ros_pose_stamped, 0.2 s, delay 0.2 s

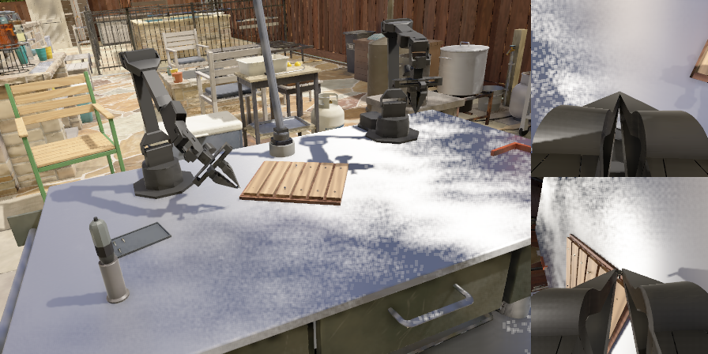R 335 -288 72, 30 61 -73, -13 -74 -66, 6. L 327 352 188, 8 -4 -100, -42 -91 0, 0. Camera 1384 -551 574, -86 29 -41, 35 93 -8
right_pose: {position: {x: 0.3351, y: -0.2879, z: 0.0722}, orientation: {x: -0.925, y: 0.112, z: -0.118, w: 0.344}}
right_gripper: {position: 0.0061}
left_pose: {position: {x: 0.3273, y: 0.3517, z: 0.1876}, orientation: {x: 0.976, y: -0.213, z: 0.043, w: 0.011}}
left_gripper: {position: 0.0000}

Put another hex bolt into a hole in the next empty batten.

right_pose: {position: {x: 0.2904, y: -0.2272, z: 0.0734}, orientation: {x: -0.916, y: -0.144, z: -0.144, w: 0.345}}
right_gripper: {position: 0.0015}
left_pose: {position: {x: 0.3273, y: 0.3517, z: 0.1875}, orientation: {x: 0.976, y: -0.213, z: 0.042, w: 0.011}}
